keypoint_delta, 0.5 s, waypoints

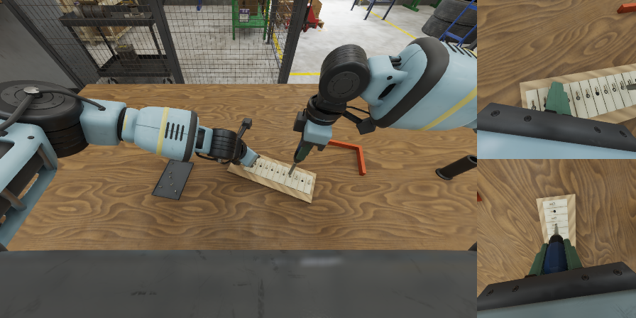R 175 346 271, 0 100 0, -29 0 -96, 28. L 52 474 351, 45 79 43, 69 0 -72, 0. Base. Head 0 55. Camera 1265, 0 82 57, 100 0 0

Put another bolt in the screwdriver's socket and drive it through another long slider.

R505506499493501473509501527 L500503500503499497497500503 B500500500
